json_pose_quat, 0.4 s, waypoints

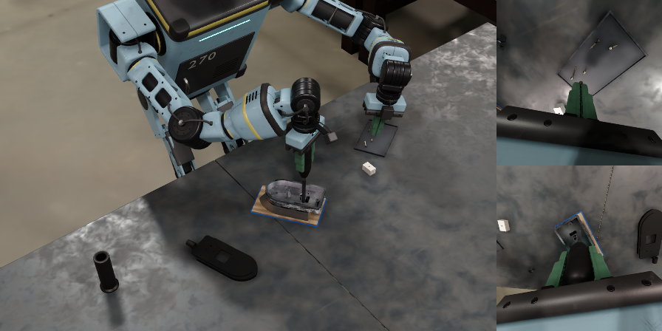R 590 -52 960, 1 0 -100, 34 -94 0, 35. L 500 292 820, -8 -17 -98, 51 84 -19, 2. Base. Camera 1573 -868 2164, -61 40 -69, 58 81 -4
{"right": {"position": [0.590, -0.052, 0.960], "rotation": [0.000, 0.985, 0.174, 0.004], "gripper": 0.035}, "left": {"position": [0.500, 0.292, 0.820], "rotation": [0.015, -0.265, -0.960, 0.094], "gripper": 0.002}, "base": [0.000, 0.000, 0.000]}

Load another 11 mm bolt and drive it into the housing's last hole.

{"right": {"position": [0.566, -0.034, 1.020], "rotation": [0.001, 0.985, 0.174, 0.002], "gripper": 0.000}, "left": {"position": [0.498, 0.220, 0.840], "rotation": [0.094, -0.089, -0.961, 0.243], "gripper": 0.000}}
